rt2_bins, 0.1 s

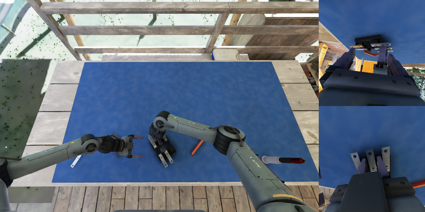R 336 11 48, 0 1 -100, 53 -85 -1, 31. L 273 111 110, 0 -74 -67, 100 -1 1, 94. Base. Head 0 68. Camera 217 0 904, 37 0 -93, 0 -100 0

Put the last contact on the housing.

0 128 128 135 128 128 128 95 125 140 126 134 117 116 93 128 128 128 128 128
